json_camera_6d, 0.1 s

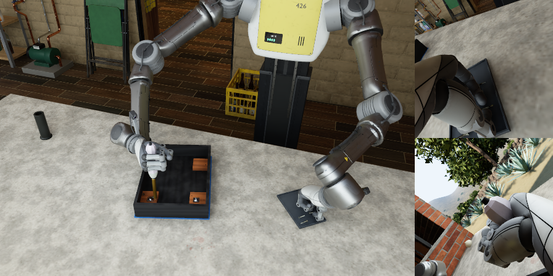R -93 55 1031, 98 9 -16, -18 55 -81, 0, tips 23 66 114, 22 45 69, 6 44 69, -11 40 64. L 335 240 1123, 4 79 61, 44 53 -72, 0, tips 18 -39 122, 19 -63 123, 7 -47 80, -11 -43 71. Base. Camera 863, 0 -81 -59
{"right": {"position": [-0.093, 0.055, 1.031], "rotation": [-0.018, -0.830, -0.557, -0.184, 0.550, -0.815], "gripper": 0.000, "thumb": [0.023, 0.066, 0.114], "index": [0.022, 0.045, 0.069], "middle": [0.006, 0.044, 0.069], "ring": [-0.011, 0.040, 0.064]}, "left": {"position": [0.335, 0.240, 1.123], "rotation": [0.899, -0.298, 0.322, 0.436, 0.534, -0.724], "gripper": 0.000, "thumb": [0.018, -0.039, 0.122], "index": [0.019, -0.063, 0.123], "middle": [0.007, -0.047, 0.080], "ring": [-0.011, -0.043, 0.071]}, "base": [0.000, 0.000, 0.000]}

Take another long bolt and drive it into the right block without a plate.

{"right": {"position": [-0.093, 0.059, 1.034], "rotation": [-0.033, -0.832, -0.554, -0.184, 0.550, -0.814], "gripper": 0.000, "thumb": [0.024, 0.069, 0.112], "index": [0.023, 0.051, 0.062], "middle": [0.007, 0.047, 0.065], "ring": [-0.011, 0.047, 0.058]}, "left": {"position": [0.335, 0.243, 1.125], "rotation": [0.898, -0.298, 0.322, 0.437, 0.533, -0.724], "gripper": 0.000, "thumb": [0.018, -0.044, 0.121], "index": [0.019, -0.059, 0.121], "middle": [0.007, -0.047, 0.077], "ring": [-0.011, -0.043, 0.069]}, "base": [0.000, 0.000, 0.000]}
